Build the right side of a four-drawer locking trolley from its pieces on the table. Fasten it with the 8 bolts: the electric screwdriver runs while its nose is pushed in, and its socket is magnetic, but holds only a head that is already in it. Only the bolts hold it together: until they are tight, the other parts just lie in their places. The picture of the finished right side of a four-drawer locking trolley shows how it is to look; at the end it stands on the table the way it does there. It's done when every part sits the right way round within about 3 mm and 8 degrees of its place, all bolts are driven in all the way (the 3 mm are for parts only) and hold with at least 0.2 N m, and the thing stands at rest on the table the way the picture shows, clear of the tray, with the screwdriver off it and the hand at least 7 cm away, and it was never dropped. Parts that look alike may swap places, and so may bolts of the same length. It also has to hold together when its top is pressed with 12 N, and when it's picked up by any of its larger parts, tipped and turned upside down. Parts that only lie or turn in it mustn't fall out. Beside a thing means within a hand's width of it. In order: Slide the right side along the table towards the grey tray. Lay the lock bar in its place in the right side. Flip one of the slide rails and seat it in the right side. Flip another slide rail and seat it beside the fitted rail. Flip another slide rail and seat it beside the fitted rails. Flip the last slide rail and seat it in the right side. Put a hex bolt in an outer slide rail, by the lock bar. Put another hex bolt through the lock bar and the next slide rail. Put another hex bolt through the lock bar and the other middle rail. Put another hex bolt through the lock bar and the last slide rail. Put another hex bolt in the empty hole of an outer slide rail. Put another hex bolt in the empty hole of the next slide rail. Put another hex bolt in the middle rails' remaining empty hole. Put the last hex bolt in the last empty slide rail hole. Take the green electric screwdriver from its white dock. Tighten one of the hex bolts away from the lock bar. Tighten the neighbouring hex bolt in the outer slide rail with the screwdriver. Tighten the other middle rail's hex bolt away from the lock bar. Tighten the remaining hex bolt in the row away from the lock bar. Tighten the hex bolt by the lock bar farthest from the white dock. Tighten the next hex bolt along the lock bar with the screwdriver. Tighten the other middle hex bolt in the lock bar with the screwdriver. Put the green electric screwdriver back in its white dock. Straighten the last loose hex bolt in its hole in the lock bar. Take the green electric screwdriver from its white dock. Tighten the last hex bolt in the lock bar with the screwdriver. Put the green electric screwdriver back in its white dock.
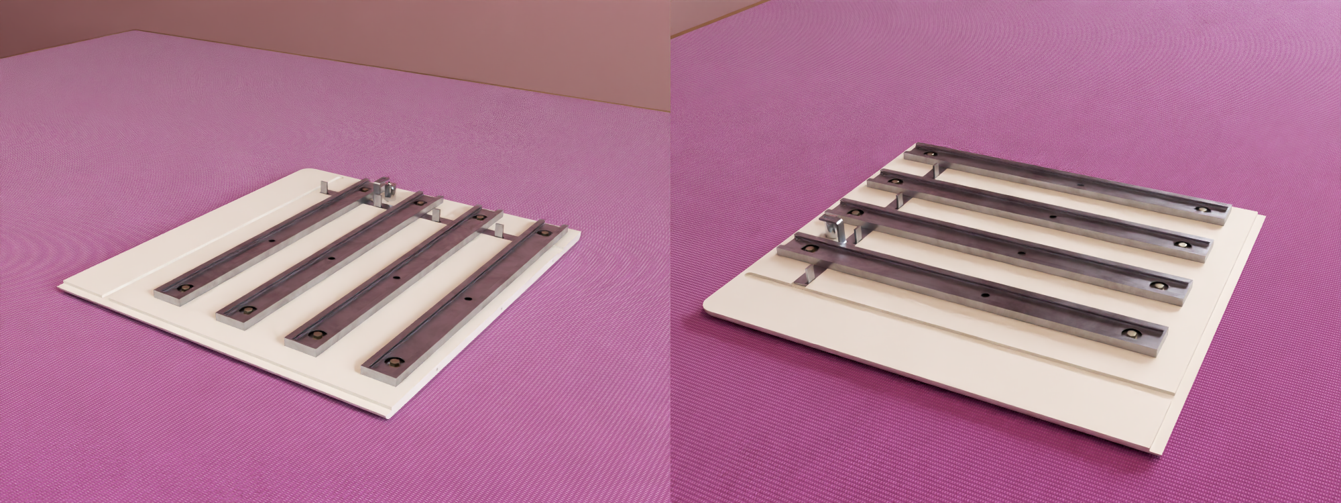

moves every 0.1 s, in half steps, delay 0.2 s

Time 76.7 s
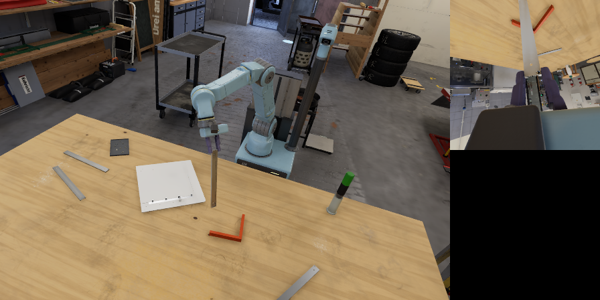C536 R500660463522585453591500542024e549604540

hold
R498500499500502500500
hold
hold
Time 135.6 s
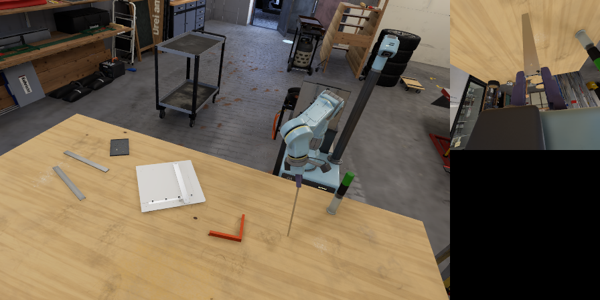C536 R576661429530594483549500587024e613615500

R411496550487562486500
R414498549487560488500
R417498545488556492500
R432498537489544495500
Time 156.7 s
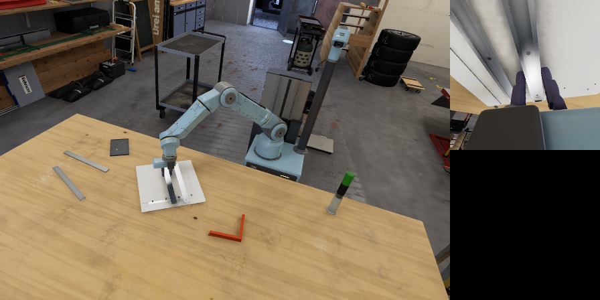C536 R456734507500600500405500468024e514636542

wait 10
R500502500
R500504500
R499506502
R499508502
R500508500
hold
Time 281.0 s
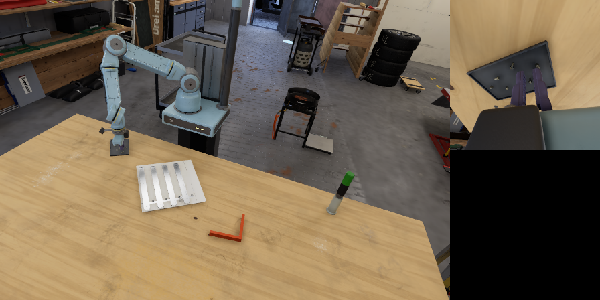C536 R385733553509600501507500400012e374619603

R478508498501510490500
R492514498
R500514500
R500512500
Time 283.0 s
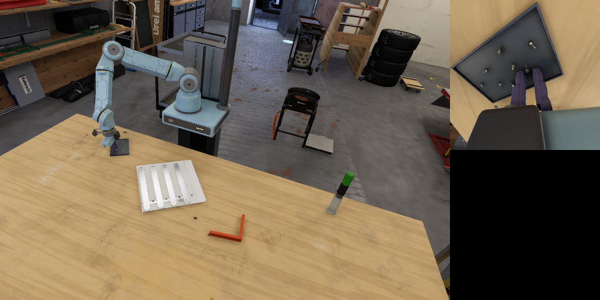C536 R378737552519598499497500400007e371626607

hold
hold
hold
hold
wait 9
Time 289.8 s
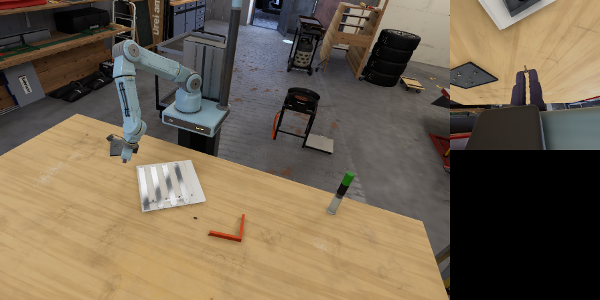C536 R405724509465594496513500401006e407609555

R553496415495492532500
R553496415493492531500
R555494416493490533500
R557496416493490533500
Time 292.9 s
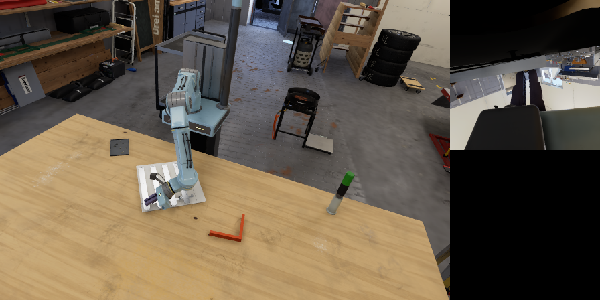C536 R438731456418549472532500405006e465644521

R500506500
R500506500
hold
hold
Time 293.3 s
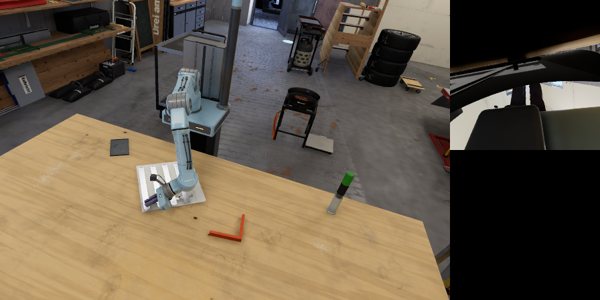C536 R438732456418549472532500405006e465645521

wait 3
R500502500
R500506500
R498508499
R498508499
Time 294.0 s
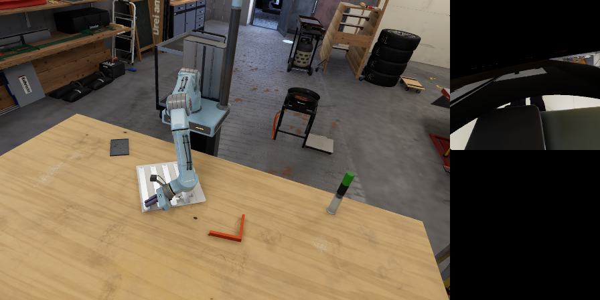C536 R438733456418549472532500405006e465646521

R496504499
R497504497
R499504496
hold
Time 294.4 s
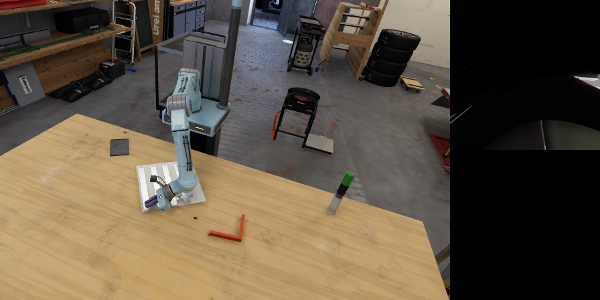C536 R438734456418549472532500405006e465646521

R502504499
R502502501
R503504503
hold
R501502504
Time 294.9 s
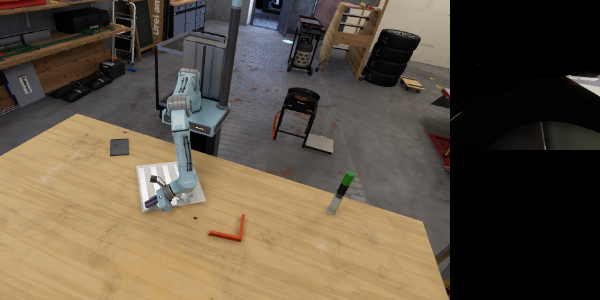C536 R439734456417549472532500405006e465646521

R499504504
hold
R498504501
R496502499
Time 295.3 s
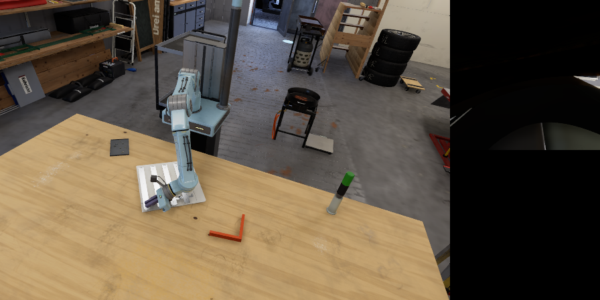C536 R439734456417549472533500405006e465646521

R496504499
R497504497
hold
R501502498
hold
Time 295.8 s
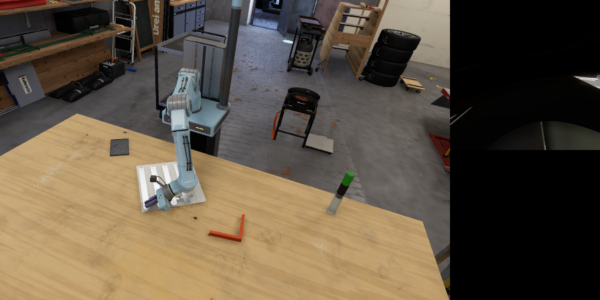C536 R438734456417549472532500405006e465646521

R502504499
R502504501
hold
R499502502
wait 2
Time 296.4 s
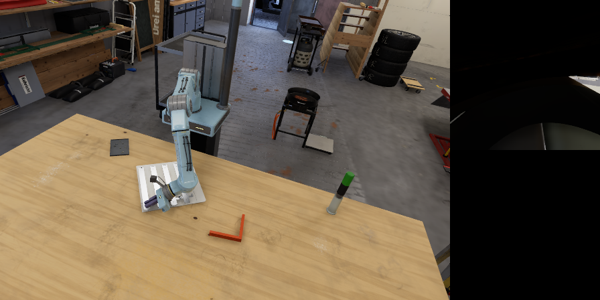C536 R438734456417549472532500405006e465646521

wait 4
R502500501
R502500501500500500503
hold
hold
hold
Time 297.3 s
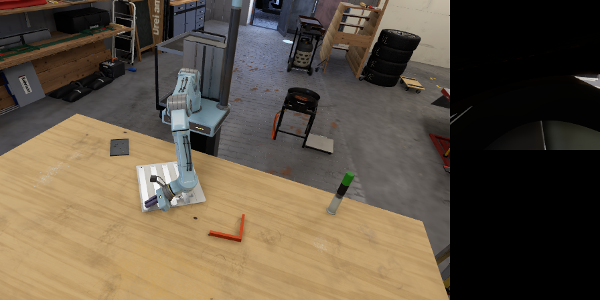C536 R438734456417549472532500405009e465646521

hold
hold
hold
hold
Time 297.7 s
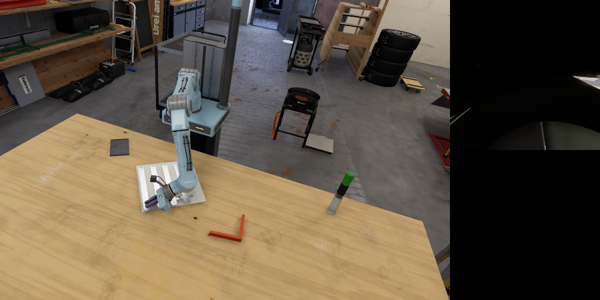C536 R438734456417549472532500405009e465646521

hold
hold
R500500500500500500503
R498496501
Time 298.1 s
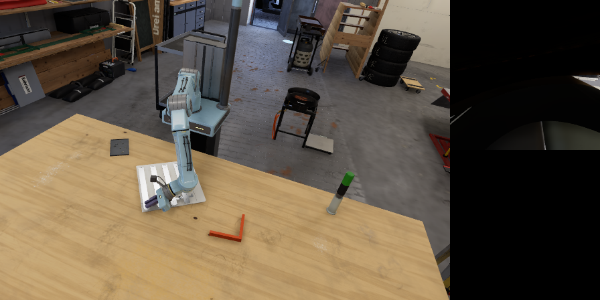C536 R438734456417549472533500405009e465646521

R498490501
R499486502
R503488503501500496500
R506494502503500488500
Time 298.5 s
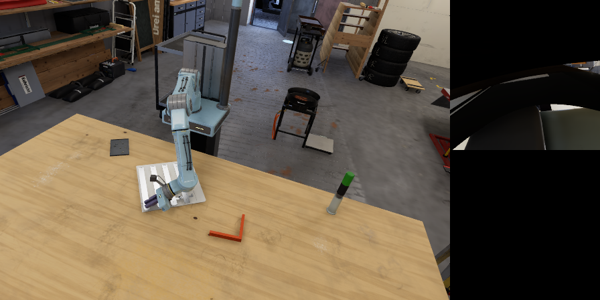C536 R438732456417549472533500405012e465644521

R510498503508502479500
R517500507513502466500
R527500507517500455500
R531498509516500449500
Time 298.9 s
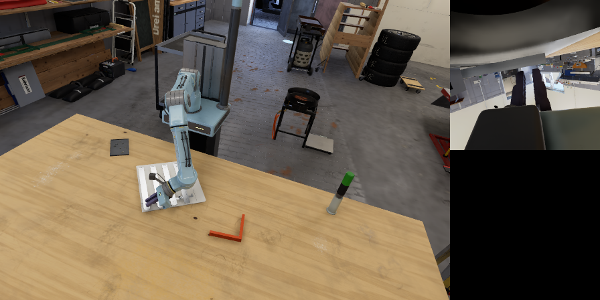C536 R440731457424559475532501405012e459639522

R533496507517500445500
R533494507518500443500e416494518
R531494507517500445500
R529496508518500449500
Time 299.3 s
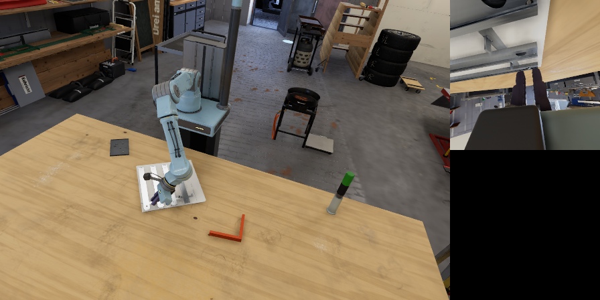C536 R447730459452586484532500405012e444634525

R528496506514500456500
R521496506512500466500
R513498504508500479500
R506498502503500490500
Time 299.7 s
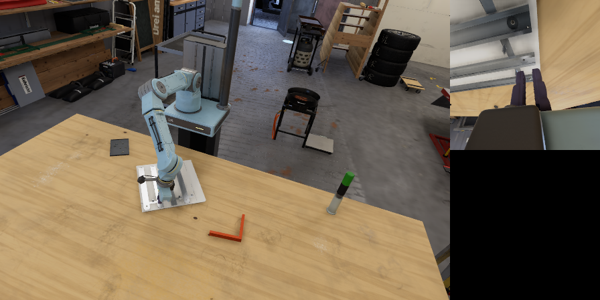C536 R454729460485599495533500405012e433638528

hold
hold
hold
hold
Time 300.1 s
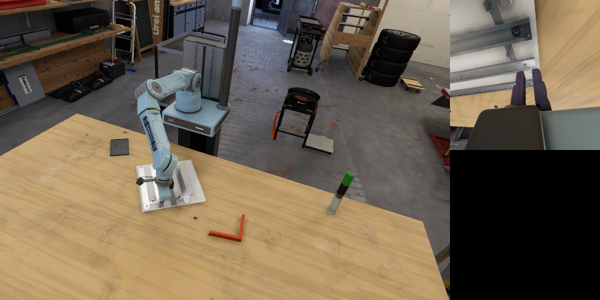C536 R455729461492600497533500406012e431638528

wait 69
R501496502
R506482508500496500500
R517476521501484498500
R539488548501466498500e484468514
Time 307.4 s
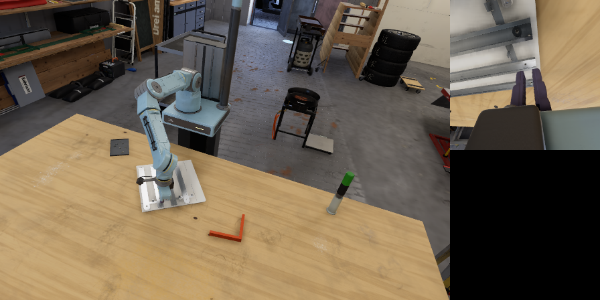C536 R455727462492600497534500406012e431636529

R555500571502452499500
R566504585503444497500
R567506587503442497500e493470510
R568508585503440497500
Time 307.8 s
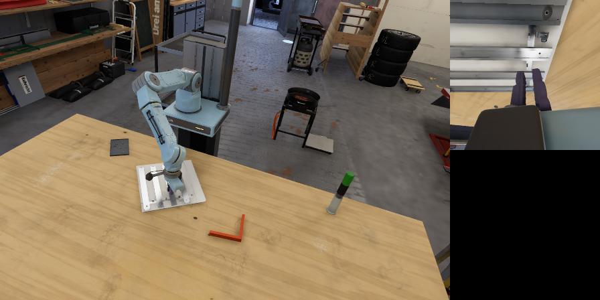C536 R466726475494600496562500422012e429629532

R567506581502442499500
R570504586502442499500e516482500
R568502585504442499500
R566502585504442499500
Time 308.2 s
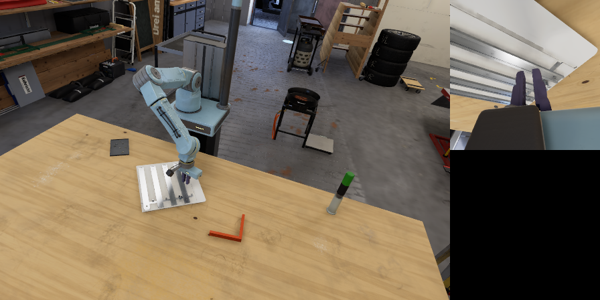C536 R481727494498600495590500457012e431624532

R566502583504442499500e533488493
R568502585504442499500
R564502582504444499500
R561504579504446499500e547498486
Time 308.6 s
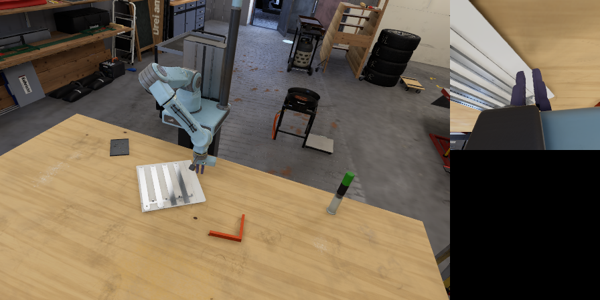C536 R495728513500600498600500501012e439621531

R552506568502452501500
R539506552502464501500
R526504534502478501500
hold
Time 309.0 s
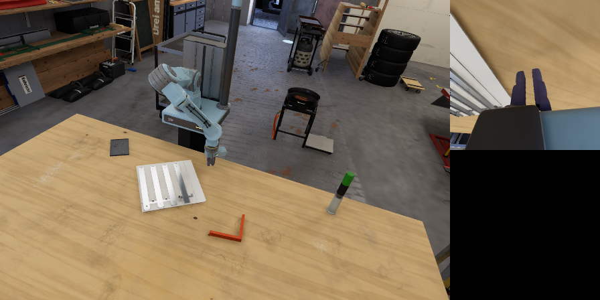C536 R506729527500600499594500533012e447620529

R501500502
hold
hold
hold
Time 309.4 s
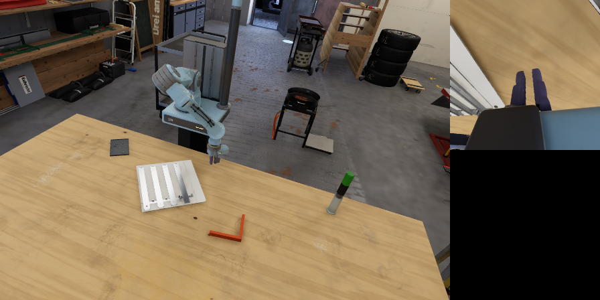C536 R508729530500600500592500539012e451620528

B500497500
B499490500
B499482500
B500474500
B500468500
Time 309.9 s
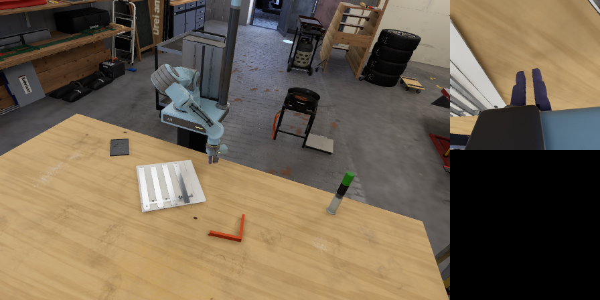C536 R504729532500600500592500539012e447620530

B500462500
B500456500
B500450499
B500444499
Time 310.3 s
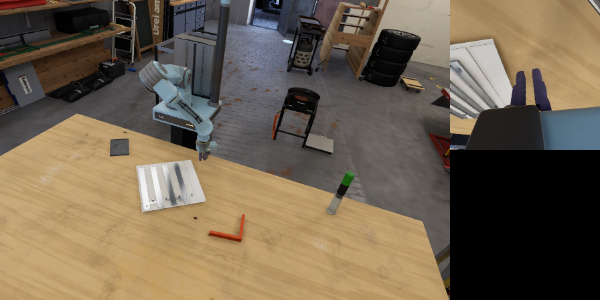C536 R489729537500600500592500539012e432620535

B500441500
B500436500
B499435500
B499433500
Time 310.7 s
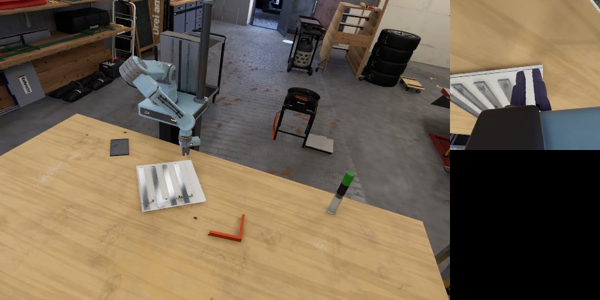C536 R464729546500600500592500539012e407620544

B500431500
B500432499
B500433499
B500434500
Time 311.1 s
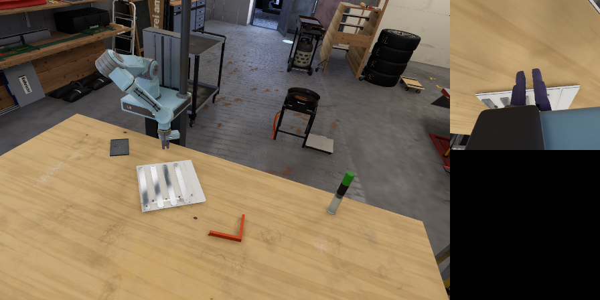C536 R436729556500600500592500539012e378620554

B500435500
B500440500
B500443500
B500449499
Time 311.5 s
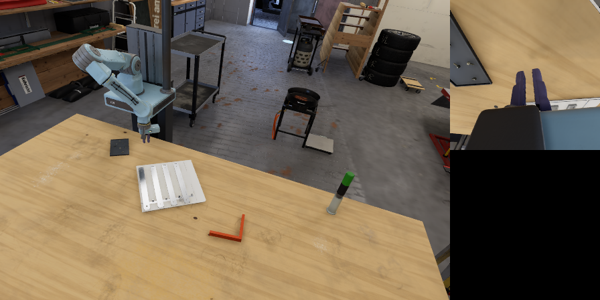C536 R409729565500600500592500539012e352620564

B500454499
B500460500
B500466500
B500472500
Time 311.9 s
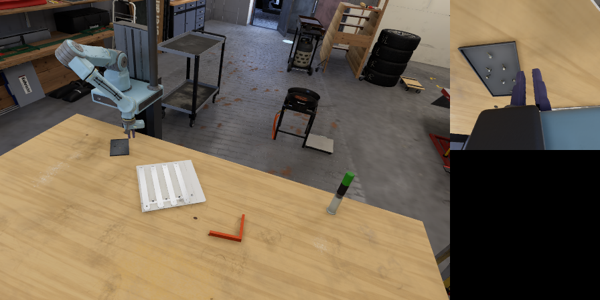C536 R389729573500600500592500539012e332620571

B500480500
B500488500
B500495500
hold
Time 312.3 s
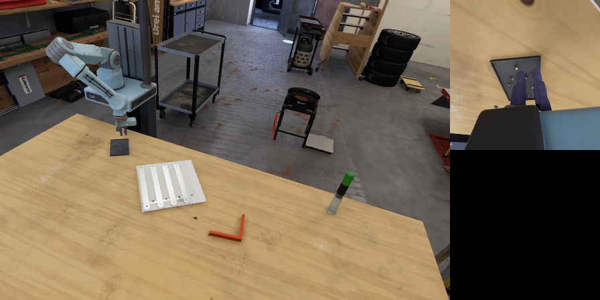C536 R380729576500600500592500539012e323620574

hold
hold
hold
hold
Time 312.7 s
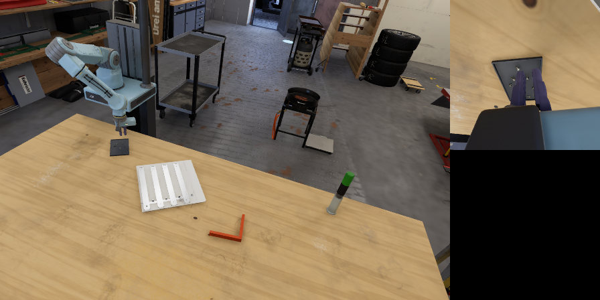C536 R380729576500600500592500539012e323620574

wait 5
R498506501
R495516503
R493522504
R493524504500498500500
R493518502
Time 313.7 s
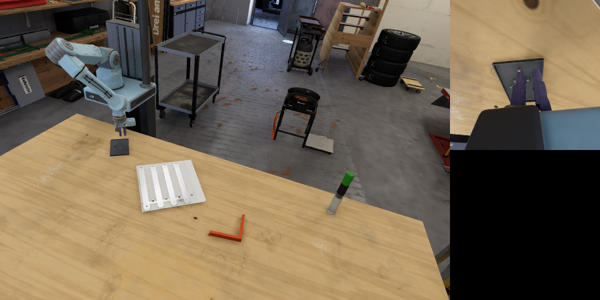C536 R379731576500600500592500539012e323622574

hold
hold
hold
hold
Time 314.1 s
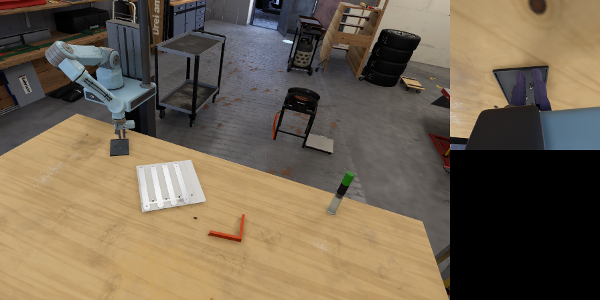C536 R378734577500600500592500539012e323623573

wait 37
R503500488504500501500
R507500475511500505500
R512500464515500506500
R516502459517500507500
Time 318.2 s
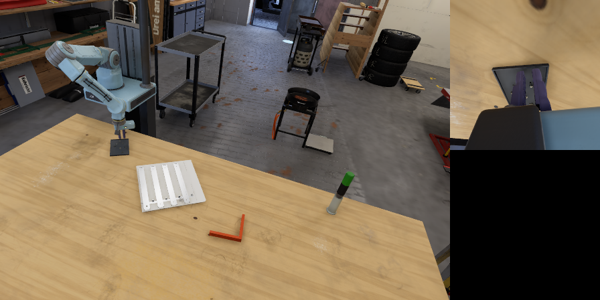C536 R379734574498600504592500539012e324624573

R515502461519500507500
R513504466517498507500
R508506477509498505500
R505512491504500501500
